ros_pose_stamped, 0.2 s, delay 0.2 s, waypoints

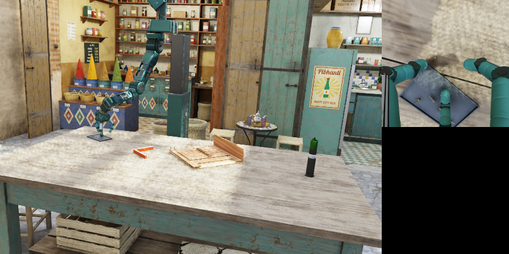R 309 339 27, 6 -23 -97, -96 24 -12, 70, tips 0 -43 151, 38 22 151, -37 21 151. Base. Camera -733 2298 605, 21 -95 -23, -97 -23 5
pose: {position: {x: 0.3093, y: 0.3390, z: 0.0267}, orientation: {x: 0.604, y: -0.787, z: 0.114, w: 0.046}}
gripper: {position: 0.0699}
thumb: {thumb_x: 0.0000, thumb_y: -0.0435, thumb_z: 0.1510}
index: {index_x: 0.0377, index_y: 0.0218, index_z: 0.1511}
middle: {middle_x: -0.0370, middle_y: 0.0214, middle_z: 0.1508}
base: {forward: 0.0000, left: 0.0000, turn_left: 0.000}

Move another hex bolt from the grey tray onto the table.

pose: {position: {x: 0.3132, y: 0.3451, z: 0.0256}, orientation: {x: 0.605, y: -0.787, z: 0.109, w: 0.046}}
gripper: {position: 0.0703}
thumb: {thumb_x: 0.0000, thumb_y: -0.0436, thumb_z: 0.1510}
index: {index_x: 0.0380, index_y: 0.0219, index_z: 0.1510}
middle: {middle_x: -0.0380, middle_y: 0.0219, middle_z: 0.1511}
base: {forward: 0.0009, left: 0.0000, turn_left: 0.001}
